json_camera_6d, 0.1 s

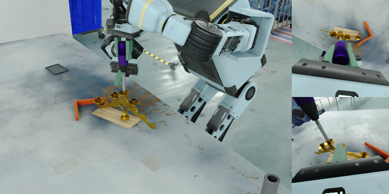R -110 -56 1234, -26 73 -63, -96 -14 24, 0. L -78 -148 1118, -2 88 47, -80 -29 52, 36. Base. Camera 1442, 1 -88 -48
{"right": {"position": [-0.110, -0.056, 1.234], "rotation": [-0.091, -0.667, -0.739, -0.961, -0.137, 0.241], "gripper": 0.000}, "left": {"position": [-0.078, -0.148, 1.118], "rotation": [-0.601, 0.369, -0.709, -0.799, -0.295, 0.524], "gripper": 0.036}, "base": [0.000, 0.000, 0.000]}

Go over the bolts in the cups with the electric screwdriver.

{"right": {"position": [-0.111, -0.056, 1.234], "rotation": [-0.091, -0.666, -0.740, -0.961, -0.136, 0.241], "gripper": 0.000}, "left": {"position": [-0.078, -0.146, 1.118], "rotation": [-0.601, 0.369, -0.709, -0.799, -0.296, 0.523], "gripper": 0.000}, "base": [0.000, 0.000, 0.000]}
